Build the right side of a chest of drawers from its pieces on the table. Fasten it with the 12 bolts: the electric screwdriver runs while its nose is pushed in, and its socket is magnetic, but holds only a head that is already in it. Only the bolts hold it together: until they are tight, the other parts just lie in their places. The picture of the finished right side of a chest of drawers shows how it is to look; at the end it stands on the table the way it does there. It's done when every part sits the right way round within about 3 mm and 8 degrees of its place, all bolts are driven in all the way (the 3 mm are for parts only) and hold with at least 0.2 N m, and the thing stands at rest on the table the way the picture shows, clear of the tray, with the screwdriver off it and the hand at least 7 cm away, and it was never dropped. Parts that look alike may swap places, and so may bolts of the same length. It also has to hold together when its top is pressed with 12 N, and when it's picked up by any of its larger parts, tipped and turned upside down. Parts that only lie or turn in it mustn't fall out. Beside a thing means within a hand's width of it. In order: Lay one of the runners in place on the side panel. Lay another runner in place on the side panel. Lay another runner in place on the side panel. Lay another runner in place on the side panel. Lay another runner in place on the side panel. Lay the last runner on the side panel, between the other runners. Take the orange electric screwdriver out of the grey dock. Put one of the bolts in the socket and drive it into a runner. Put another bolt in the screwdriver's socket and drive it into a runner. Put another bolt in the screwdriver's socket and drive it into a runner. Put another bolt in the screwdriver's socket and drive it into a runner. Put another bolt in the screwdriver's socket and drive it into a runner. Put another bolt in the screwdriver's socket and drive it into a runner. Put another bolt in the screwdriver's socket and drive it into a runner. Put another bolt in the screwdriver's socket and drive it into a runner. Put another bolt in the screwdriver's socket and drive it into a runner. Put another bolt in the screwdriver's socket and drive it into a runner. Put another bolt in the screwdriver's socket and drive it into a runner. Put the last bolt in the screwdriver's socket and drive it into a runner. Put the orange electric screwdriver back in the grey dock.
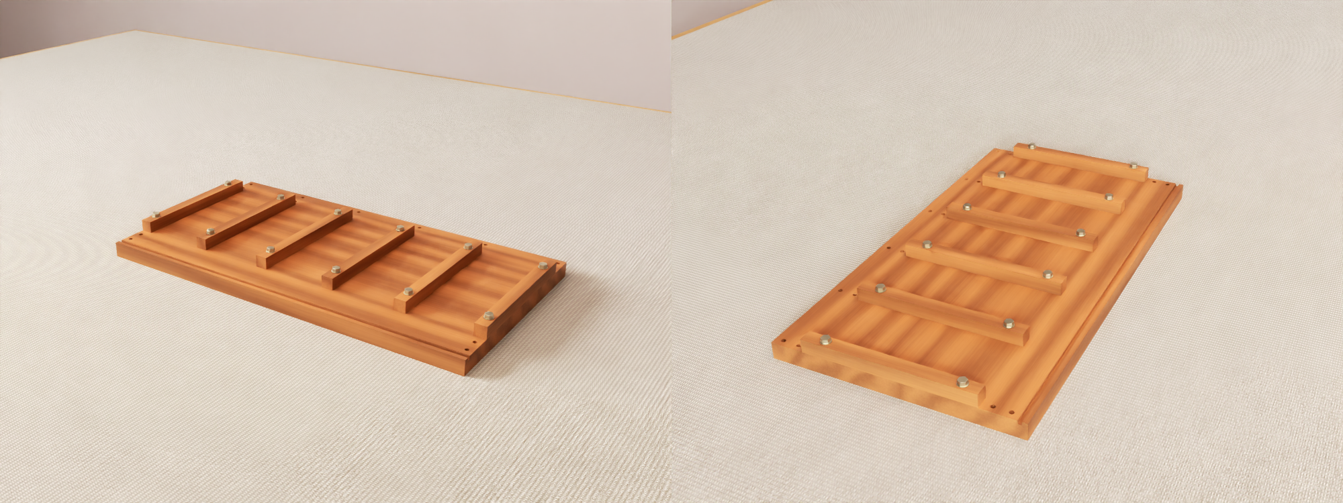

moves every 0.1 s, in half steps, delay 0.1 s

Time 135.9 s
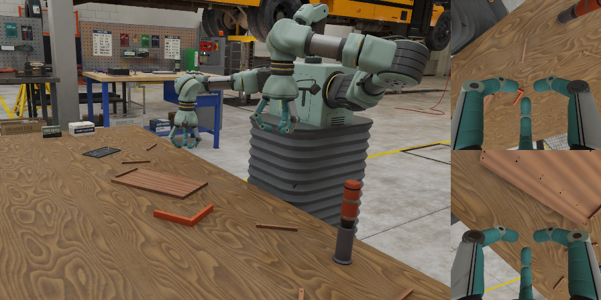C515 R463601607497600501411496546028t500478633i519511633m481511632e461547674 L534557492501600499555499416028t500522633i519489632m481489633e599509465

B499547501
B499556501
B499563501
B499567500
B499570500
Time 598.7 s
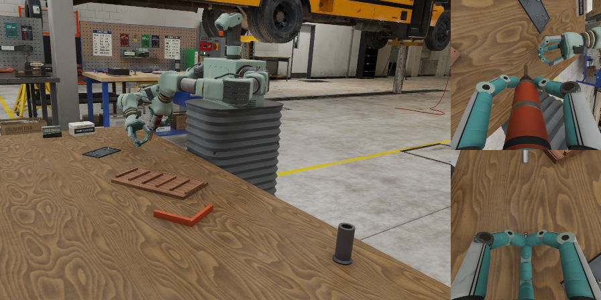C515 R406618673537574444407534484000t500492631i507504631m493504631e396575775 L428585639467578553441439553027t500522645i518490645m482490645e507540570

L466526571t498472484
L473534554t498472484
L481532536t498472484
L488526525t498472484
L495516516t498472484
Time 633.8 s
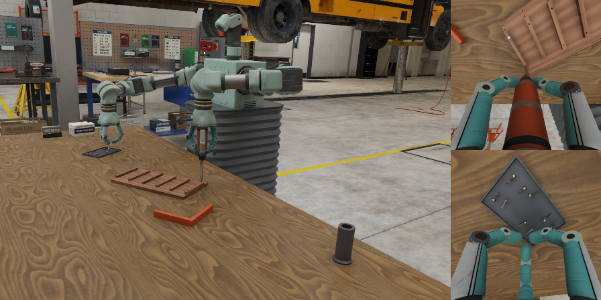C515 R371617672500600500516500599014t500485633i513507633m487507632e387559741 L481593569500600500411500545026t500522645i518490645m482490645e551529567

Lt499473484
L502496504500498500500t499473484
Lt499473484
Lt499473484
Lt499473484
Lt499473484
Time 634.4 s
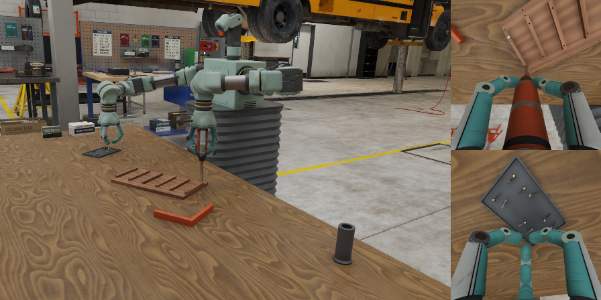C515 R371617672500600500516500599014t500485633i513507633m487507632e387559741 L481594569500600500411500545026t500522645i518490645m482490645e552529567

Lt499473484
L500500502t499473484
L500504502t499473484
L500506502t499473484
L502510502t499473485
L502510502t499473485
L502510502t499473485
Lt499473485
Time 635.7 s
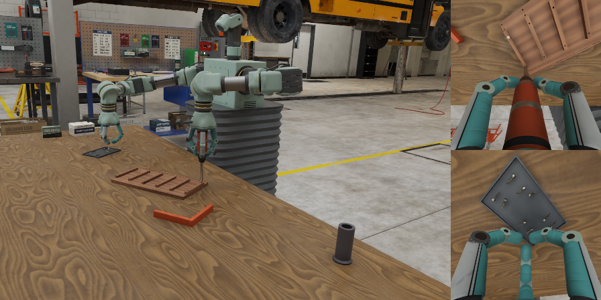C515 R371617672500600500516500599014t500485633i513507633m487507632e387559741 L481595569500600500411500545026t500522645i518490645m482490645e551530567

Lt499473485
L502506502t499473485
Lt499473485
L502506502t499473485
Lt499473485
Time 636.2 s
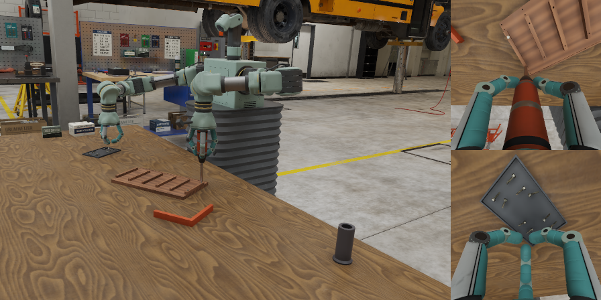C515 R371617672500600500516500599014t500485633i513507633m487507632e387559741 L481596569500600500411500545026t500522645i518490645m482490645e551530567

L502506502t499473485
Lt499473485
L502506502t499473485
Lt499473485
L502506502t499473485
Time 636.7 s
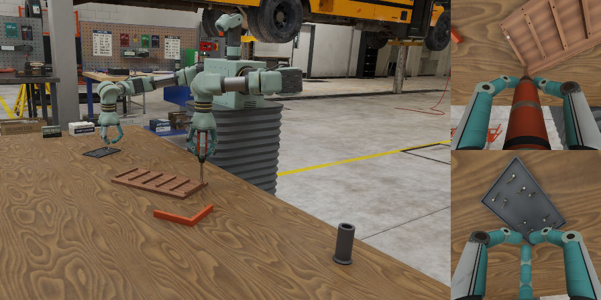C515 R371617672500600500516500599014t500485633i513507633m487507632e387559741 L481596569500600500411500545026t500522645i518490645m482490645e551530567

Lt499473485
L502506502t499473485
Lt499473484m538518469
L502506504t499473484
Lt499473485
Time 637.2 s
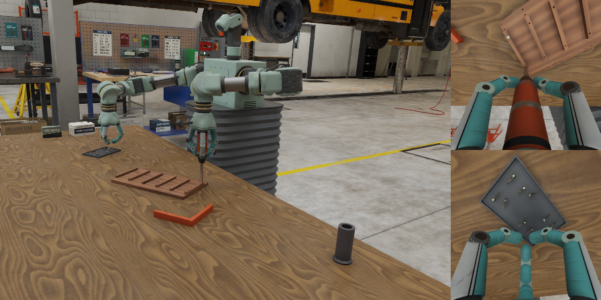C515 R371617672500600500516500599014t500485633i513507633m487507632e387559741 L481596569500600500411500545026t500522645i518490645m482490645e551530567

Lt499473485
L502506502t499473485
L502508502t499473484
Lt499473484
Lt499473485
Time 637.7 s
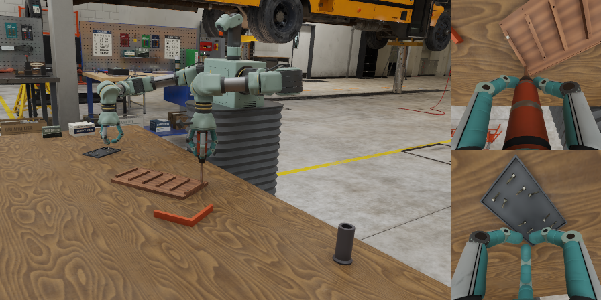C515 R371617672500600500516500599014t500485633i513507633m487507632e387559741 L481596569500600500411500545026t500522645i518490645m482490645e551530567

Lt499473485
L502508502t499473485
Lt499473485
Lt499473485
Lt499473485
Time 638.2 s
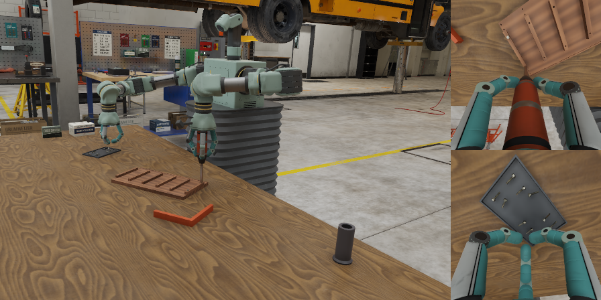C515 R371617672500600500516500599014t500485633i513507633m487507632e387559741 L481596569500600500411500545026t500522645i518490645m482490645e551530567

Lt499473485
Lt499473484
Lt499473484
L502508502t499473485
Lt499473485
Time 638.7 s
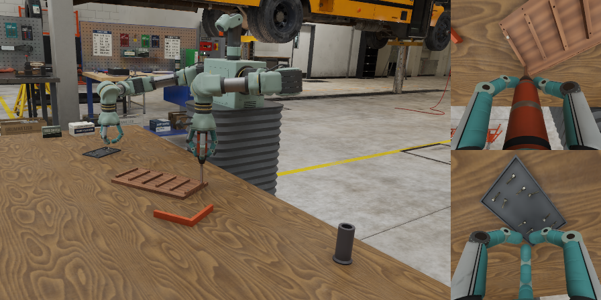C515 R371617672500600500516500599014t500485633i513507633m487507632e387559741 L481597569500600500411500545026t500522645i518490645m482490645e551530567

Lt499473485
Lt499473485
Lt499473485
Lt499473485m538518470
Lt499473485m538518469
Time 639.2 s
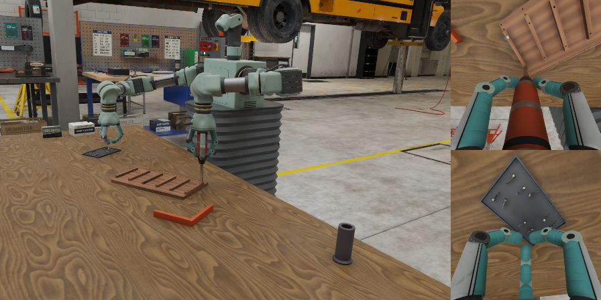C515 R371617672500600500516500599014t500485633i513507633m487507632e387559741 L481597569500600500410500544026t500522645i518490645m482490645e551530567

Lt499473485
Lt499473485
Lt499473485
Lt499473485
Lt499473485
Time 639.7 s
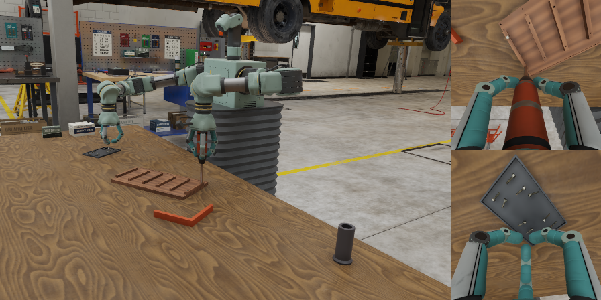C515 R371617672500600500516500599014t500485633i513507633m487507632e387559741 L481597569500600500410500545026t500522645i518490645m482490645e551530567

Lt499473485
Lt499473485
Lt499473485
L502502502t499473485
L502496502t499473485i464520469
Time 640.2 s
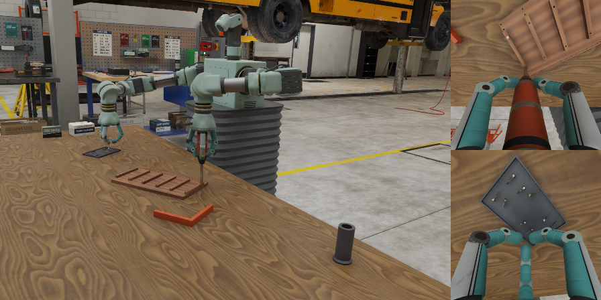C515 R371617672500600500516500599014t500485633i513507633m487507632e387559741 L481597569500600500411500545026t500522645i518490645m482490645e551530567

L502492500502502500500t499473485
L504490498504502502500t499473485
L506494495510500505500t499473485
L511496489513500509500t499473484
L513498485517500512500t499473484
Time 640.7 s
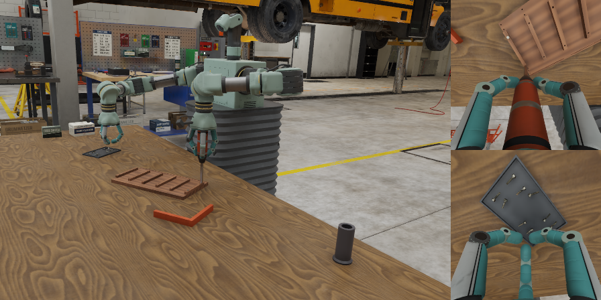C515 R371617672500600500516500599014t500485633i513507633m487507632e387559741 L481596568498600503411497545026t500522645i518490645m482490645e552530567

L516498483519500514500t499473485
L516500481521500514500t499473485
L516500481521500514500t499473484
L516500481521500514500t499473484
L516500481521500514500t499473484
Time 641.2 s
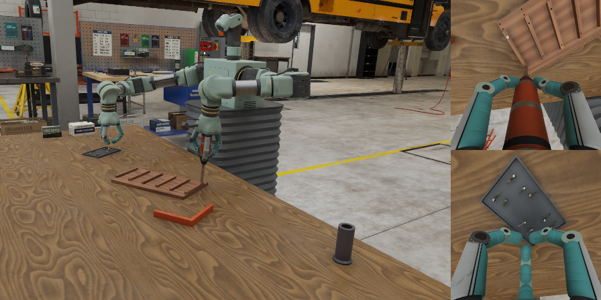C515 R371617672500600500517500599014t500485633i513507633m487507632e387559741 L484596565490598515411484544026t500522645i518490645m482490645e558533569

L516500481521500514500t499473485
L514500481519500514500t499473485
L513498485517500512500t499473484
L511496489515500509500t499473484
L509492493511500507500t499473484
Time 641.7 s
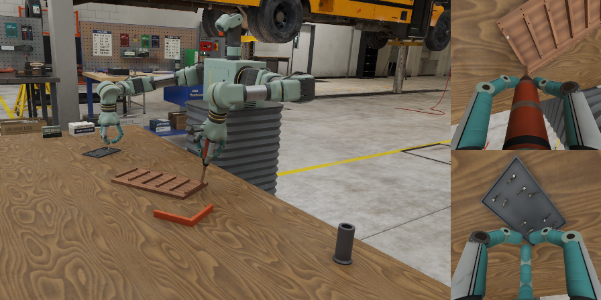C515 R371617672500600500517500599014t500485633i513507633m487507632e387559741 L486597561481594528413471541026t500522645i518490645m482490645e563535570

L506486495510500505500t499473485
L504478498t499473485
L504470500t499473485
L502464502t499473485
L502462502t499473485
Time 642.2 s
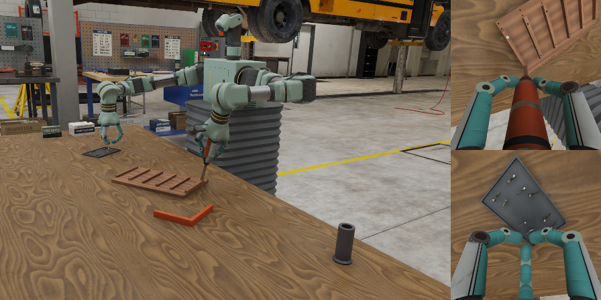C515 R371617672500600500516500599014t500485633i513507633m487507632e387559741 L487595560478592533414466539026t500522645i518490645m482490645e564536570

L502464502t499473485
L500470502t499473485
L500478502t499473485
Lt499473485
Lt499473485
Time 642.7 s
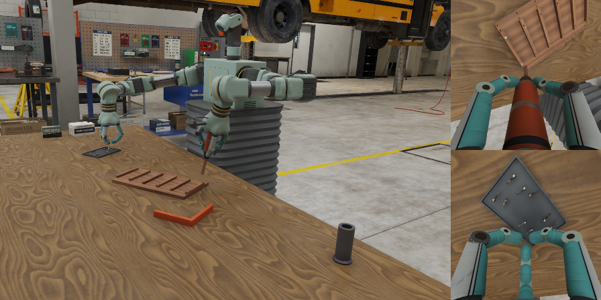C515 R371617672500600500516500599014t500485633i513507633m487507632e387559741 L487590560479592533414466539026t500522645i518490645m482490645e564535570

Lt499473485
Lt499473485
Lt499473485
Lt499473485
Lt499473485
Lt499473485
Lt499473485
Lt499473485
Lt499473485
Lt499473485
Lt499473485
Lt499473485
Lt499473485
Lt499473485
Lt499473485
Lt499473485
Lt499473485
Lt499473485
Lt499473485
Lt499473485
Lt499473485
Lt499473485
Lt499473485
Lt499473485
Lt499473485
Lt499473485
Lt499473485
Lt499473485
Lt499473485
Lt499473485
Lt499473485
Lt499473485
Lt499473485
Lt499473485
Lt499473485
Lt499473485
Lt499473485
Lt499473485
Lt499473485
Lt499473485
Lt499473485
Lt499473485
Lt499473485
Lt499473485
Lt499473485
Lt499473485
Lt499473485
Lt499473485
Lt499473485
Lt499473485
Lt499473485
Lt499473485
Lt499473485
Lt499473485
Lt499473485
Lt499473485
Lt499473485
Lt499473485
Lt499473485
Lt499473485
Lt499473485
Lt499473485
Lt499473485
Lt499473485
Lt499473485
Lt499473485
Lt499473485
Lt499473485
Lt499473485
Lt499473485
Lt499473485
Lt499473485
Lt499473485
Lt499473485
Lt499473485
Lt499473485
Lt499473485
Lt499473485
Lt499473485
Lt499473485
Lt499473485
Lt499473485
Lt499473485
Lt499473485
Lt499473485
Lt499473485
Lt499473485
Lt499473485
Lt499473485
Lt499473485
Lt499473485
Lt499473485
Lt499473485
Lt499473485
Lt499473485
Lt499473485
Lt499473485
Lt499473485
Lt499473485
Lt499473485
Lt499473485
Lt499473485
Lt499473485
Lt499473485
Lt499473485
Lt499473485
Lt499473485
Lt499473485
Lt499473485
Lt499473485
Lt499473485
Lt499473485
Lt499473485
Lt499473485
Lt499473485
Lt499473485
Lt499473485
Lt499473485
Lt499473485
Lt499473485
Lt499473485
Lt499473485
Lt499473485
Lt499473485
Lt499473485
Lt499473485
Lt499473485
Lt499473485
Lt499473485
Lt499473485
Lt499473485
Lt499473485
Lt499473485
Lt499473485
Lt499473485
Lt499473485
Lt499473485
Lt499473485
Lt499473485
Lt499473485
Lt499473485
Lt499473485
Lt499473485
Lt499473485
Lt499473485
Lt499473485
Lt499473485
Lt499473485
Lt499473485
Lt499473485
Lt499473485
Lt499473485
Lt499473485
Lt499473485
Lt499473485
Lt499473485
Lt499473485
Lt499473485
Lt499473485
Lt499473485
Lt499473485
Lt499473485
Lt499473485
Lt499473485
Lt499473485
Lt499473485
Lt499473485
Lt499473485
Lt499473485
Lt499473485
Lt499473485
Lt499473485
Lt499473485
Lt499473485
Lt499473485
Lt499473485
Lt499473485
Lt499473485
Lt499473485
Lt499473485
Lt499473485
Lt499473485
Lt499473485
Lt499473485
Lt499473485
Lt499473485
Lt499473485
Lt499473485
Lt499473485i464519470
Lt499473485
Lt499473485
Lt499473485
Lt499473485
Lt499473485
Lt499473485
Lt499473485
Lt499473485
Lt499473485
Lt499473485
Lt499473485
Lt499473485
Lt499473485
Lt499473485
Lt499473485
Lt499473485
Lt499473485
Lt499473485
Lt499473485
Lt499473485
Lt499473485
Lt499473485
Lt499473485
Lt499473485
Lt499473485
Lt499473485
Lt499473485
Lt499473485
R500498502 Lt499473485
R498502502 Lt499473485
R494512499 Lt499473485
R488528499500502500500 Lt499473485
R484540497 Lt499473485
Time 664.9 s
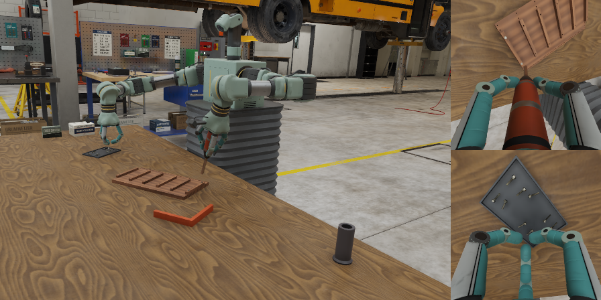C515 R370618672500600500516500599014t500485633i513507633m487507632e387559741 L487589560479592533414466539026t500522645i518490645m482490645e564534570

R484546497 Lt499473485
R488542497 Lt499473485
R492532499e509528489 Lt499473485
R498520502 Lt499473485
R500510502 Lt499473485
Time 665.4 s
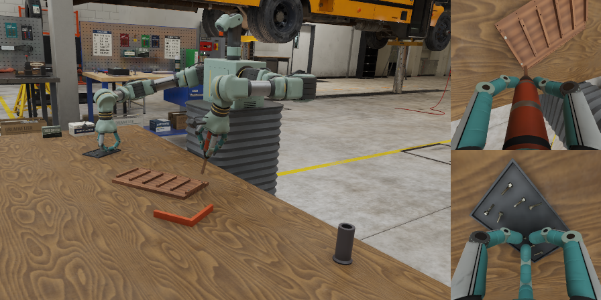C515 R368626670500600501517499598014t500485633i513507633m487507632e388563738 L487589560479592533414466539026t500522645i518490645m482490645e564534570

Rt500501499i498499499m501500500 Lt499473485
Rt500503498i495498497m504498498 Lt499473485
Rt500505497i493496495m506496496 Lt499473485
Rt500505497i493496496m506496496 Lt499473485
Rt500504498m505497497 Lt499473485
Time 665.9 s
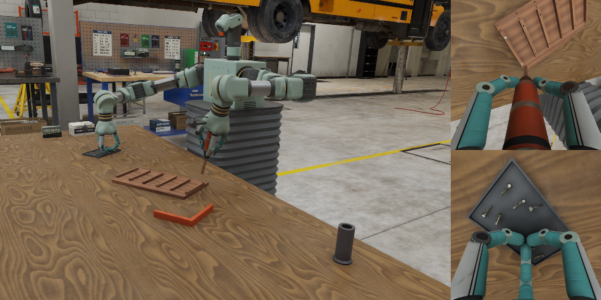C515 R367627670500600501517499598007t500488631i509505630m490506631e388565738 L487589560479592533414466539026t500522645i518490645m482490645e564535570

Rt500503499 Lt499473485
Ri497499499 Lt499473485
Rt500503499m504498498 Lt499473485
R498498504i496498498 Lt499473485
R490500503t500503499 Lt499473485
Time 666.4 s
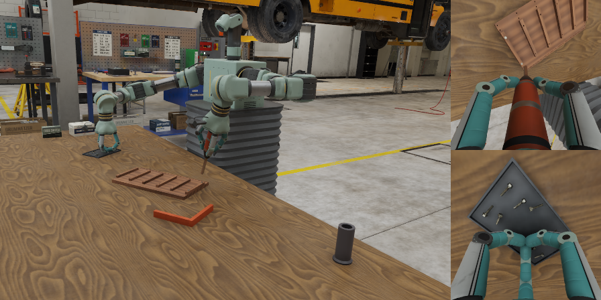C515 R367627670500600501517500598001t500491630i507504630m492504630e388565738 L487589560479592533414466539026t500522645i518490645m482490645e564535570

R484500503 Lt499473485
R480500502 Lt499473485
R478500502i495498497 Lt499473485
R476500502t500503498 Lt499473485
R480500502 Lt499473485
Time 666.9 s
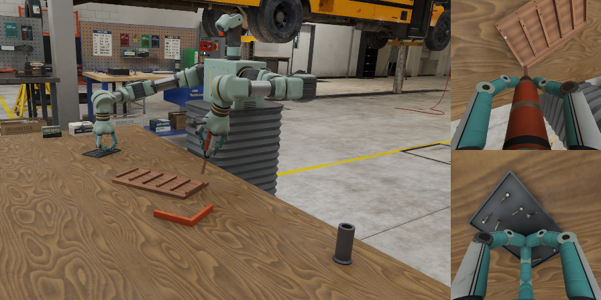C515 R364627670500600501517499598001t500491631i507504630m492504630e388564737 L487589560479592533414466539026t500522645i518490645m482490645e564535570

Lt499473485
Rt500502499i498499499m502499499 Lt499473485
R498500502t500500501i499500500m501500500 Lt499473485
Rt500498500i501501500m499501500 Lt499473485
Rt500497500i503502500m497502500 Lt499473485
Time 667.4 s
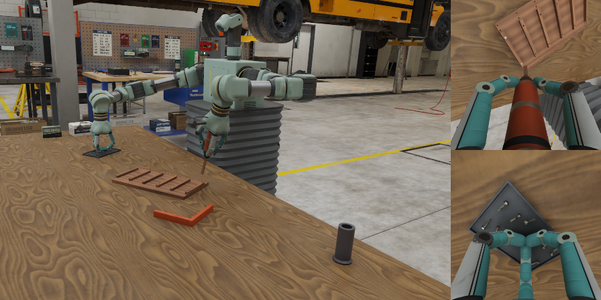C515 R362627670500600501517499598001t500491631i507504630m492504630e388564736 L487589560479592533414466539026t500522645i518490645m482490645e564535570

Rt500496500i504502500 Lt499473485
Ri504502501m497502501 Lt499473485
Rt500497501i503502502m497501502 Lt499473485
Ri502502502m498501502 Lt499473485
Rt500499501 Lt499473485
R502494504i501501501m499501501 Lt499473485
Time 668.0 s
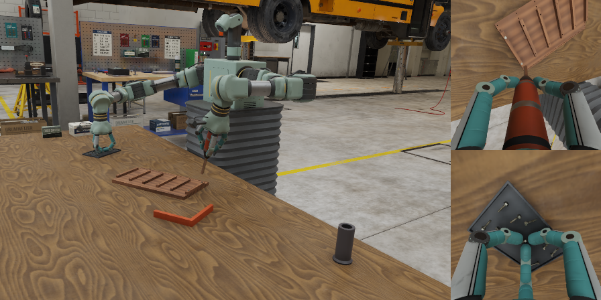C515 R362627670500600501517499598012t500485632i512507632m488507632e388564736 L487589560479592533414466539026t500522645i518490645m482490645e564535570

R502488504498504500500 Lt499473485
R502480502498508500500 Lt499473485
R504476500500524500500 Lt499473485
R508476499500548500500 Lt499473485
R512480497500574500500 Lt499473485
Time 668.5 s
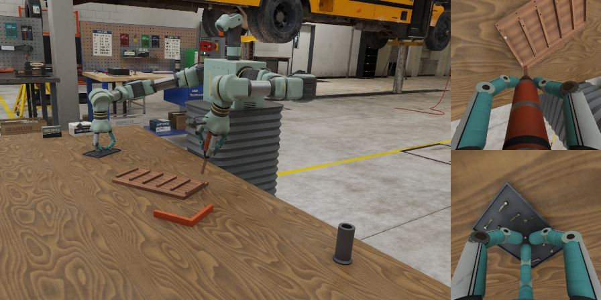C515 R362625670500600500524500597013t500485632i512508632m487507632e388563736 L487589560479592533414466539026t500522645i518490645m482490645e564535570

R516484495500594500500e503502490 Lt499473485
R517488493500604500500 Lt499473485
R517488493500604500500e501496488 Lt499473485
R514492495500588500500 Lt499473485
R512494497500562500500 Lt499473485
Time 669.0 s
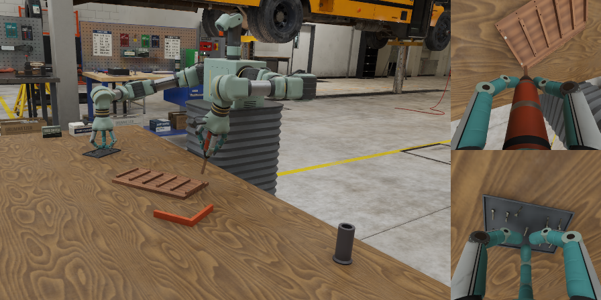C515 R365623668500600500576500565013t500485632i512508632m487507632e388563736 L487589560479592533414466539026t500522645i518490645m482490645e564534570

R508494499500538500500 Lt499473485
Lt499473485
R502496502 Lt499473485
Lt499473485
Lt499473485
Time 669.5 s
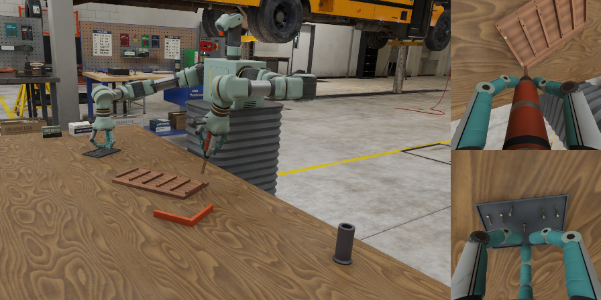C515 R366622668500600500589500546013t500485632i512508632m487507632e388563735 L487589560479592533414466539026t500522645i518490645m482490645e564534570

Lt499473485
Lt499473485
Lt499473485
Lt499473485
Lt499473485
Lt499473485
Lt499473485
Lt499473485
Lt499473485
Lt499473485
Lt499473485
Lt499473485
Lt499473485
Lt499473485
Lt499473485
Lt499473485
Lt499473485
Lt499473485
Lt499473485
Lt499473485
Lt499473485
Lt499473485
Lt499473485
Lt499473485
Lt499473485
Lt499473485
Lt499473485
Lt499473485
Lt499473485
Lt499473485
Lt499473485
Lt499473485
Lt499473485
Lt499473485
Lt499473485
Lt499473485
Lt499473485
Lt499473485
Lt499473485
Lt499473485
Lt499473485
Lt499473485
Lt499473485
Lt499473485
Lt499473485
Lt499473485
Lt499473485
Lt499473485
Lt499473485
Lt499473485
Lt499473485
Lt499473485
Lt499473485
Lt499473485
Lt499473485
Lt499473485
Lt499473485
Lt499473485
Lt499473485
Lt499473485
Lt499473485
Lt499473485
Lt499473485
Lt499473485
Lt499473485
Lt499473485
Lt499473485
Lt499473485
Lt499473485
Lt499473485
Lt499473485m538518468
Lt499473485
Lt499473485
Lt499473485
Lt499473485
Lt499473485
Lt499473485
Lt499473485
Lt499473485
Lt499473485
Lt499473485
Lt499473485
Lt499473485
Lt499473485
Lt499473485
Lt499473485
Lt499473485
Lt499473485
Lt499473485
Lt499473485
Lt499473485
Lt499473485
Lt499473485
Lt499473485
Lt499473485
Lt499473485
R500502504 Lt499473485
R500508504 Lt499473485
R500518504 Lt499473485
R498526504 Lt499473485
R498526504 Lt499473485
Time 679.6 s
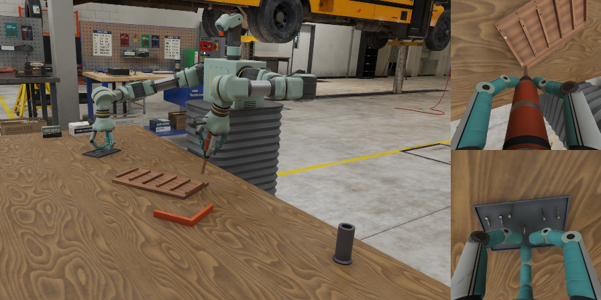C515 R366624668500600500589500546013t500485632i512508632m487507632e389564735 L487589560479592533414466539026t500522645i518490645m482490645e564534570

R498524504 Lt499473485
R500518502 Lt499473485
R502512502 Lt499473485
R502506502 Lt499473485
Lt499473485
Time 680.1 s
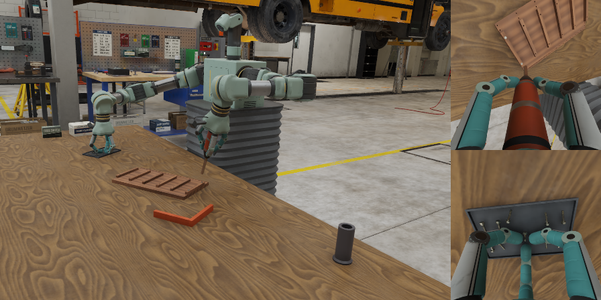C515 R365628668500600500589500546013t500486632i512507632m487508632e389567735 L487589560479592533414466539026t500522645i518490645m482490645e564534570

Rt500499501i501500501 Lt499473485
Lt499473485
Rt500502499i498498499m502498499 Lt499473485
Rt500504498i495497497m505497497 Lt499473485
Rt500505497i493496496m506496496 Lt499473485
Rm505497497 Lt499473485
Rt500503499i496498498m504498498 Lt499473485
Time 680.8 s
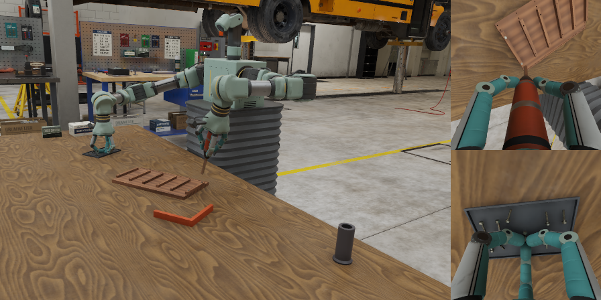C515 R365628668500600500589500547003t500490630i507504629m492505629e389567735 L487589560479592533414466539026t500522645i518490645m482490645e564534570

Lt499473485
Rt500500502i500500501m500500502 Lt499473485
Rt500500501 Lt499473485
Ri499499500m501500501 Lt499473485
Rt500501500 Lt499473485
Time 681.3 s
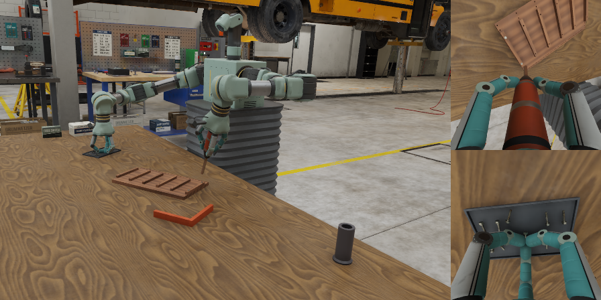C515 R365628668500600500589500546001t500491630i507504630m493504630e389567735 L487589560479592533414466539026t500522645i518490645m482490645e564534570

Lt499473485
Lt499473485
Ri498499499m501499500 Lt499473485
Lt499473485
Lt499473485
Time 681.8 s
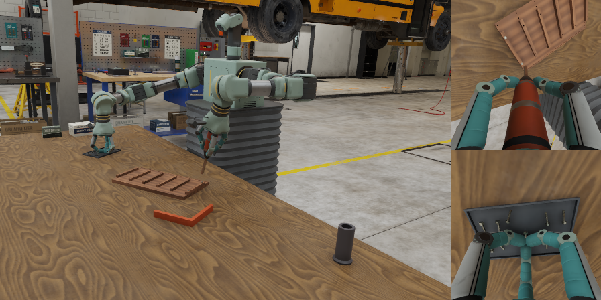C515 R365628668500600500589500546001t500491630i507504630m493504630e389567735 L487589560479592533414466539026t500522645i518490645m482490645e564534570

Rt500501500 Lt499473485
Lt499473485
Lt499473485
Lt499473485
Rm502499500 Lt499473485
Lt499473485
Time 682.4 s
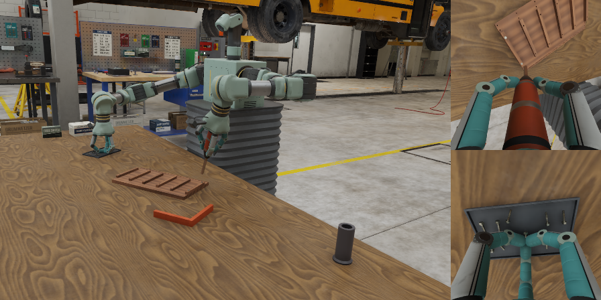C515 R365628668500600500589500546000t500491630i507504630m493504630e389567735 L487589560479592533414466539026t500522645i518490645m482490645e564534570

Lt499473485
Lt499473485
Lt499473485
Rt500502500 Lt499473485
Lt499473485
Lt499473485
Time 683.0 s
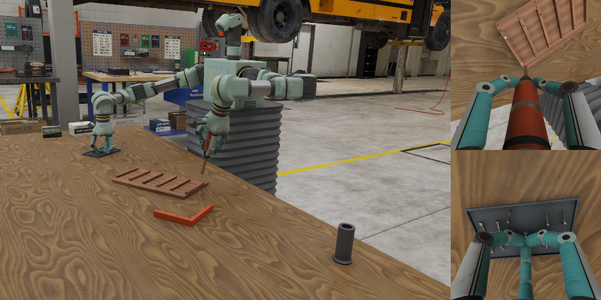C515 R365628668500600500589500546000t500491631i507504631m494504630e389567735 L487589560479592533414466539026t500522645i518490645m482490645e564534570

Ri497498499m502499499 Lt499473485
Lt499473485
Lt499473485
Lt499473485
Lt499473485
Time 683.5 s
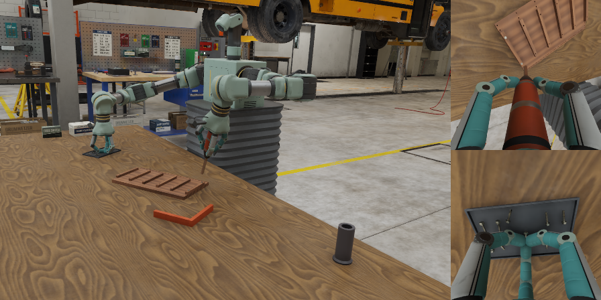C515 R365628668500600500589500546000t500492631i507504631m494504630e389567735 L487589560479592533414466539026t500522645i518490645m482490645e564534570

Lt499473485
Lt499473485
Lt499473485
Lt499473485
Lt499473485
L500494504t499473485
L497494506t499473485
R502496504 L490494517502498502500t499473485
R502486504 L477492538504496502500t499473485
R504470504498498500500t500502499 L458490565506492501500t499473485
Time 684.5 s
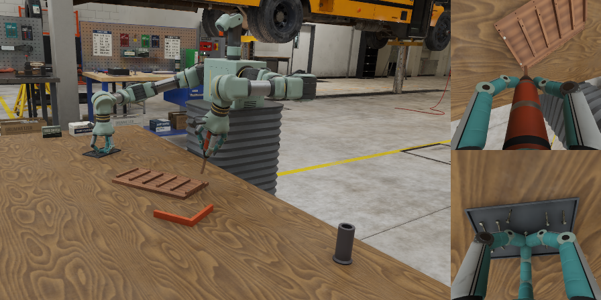C515 R365628668500600500589500546000t500492631i507504631m494504631e389567735 L486589560478592533414466539026t500522645i518490645m482490645e564534570

R506452505496490500500t500502499 L442488589508490501500t499473485
R514444505492474497500i497498498 L431488606510488501500t499473485e459488488
R528448506488450495500 L424488616512486501500t499473485
R540460507481426492500 L419486619514486501500t499473485
R549476510474406494500 L419488619516486501500t499473485
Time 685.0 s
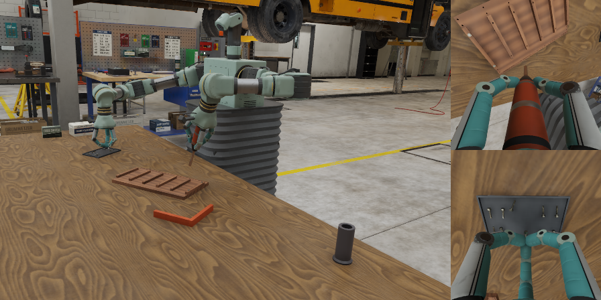C515 R368620668501600496580501560000t500492631i507504631m494504631e388563738 L474588578475590537412463530026t500522645i518490645m482490645e559533569

R555490511470396495500 L419486619516486501500t499473485
R557496511466390497500e501520558 L419486619514486501500t499473485e423492489
R557496511464388501500 L419486619514486501500t499473485
R559498513459388505500 L420488617514486501500t499473485
R559496513457388510500 L420486617514486501500t499473485
